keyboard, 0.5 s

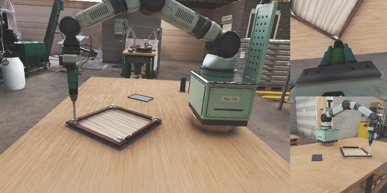R -282 205 791, 0 100 -1, 12 -1 -99, 35. Camera 396, 2 29 96, 100 -5 0

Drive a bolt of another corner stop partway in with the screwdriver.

> d1 s3 x10
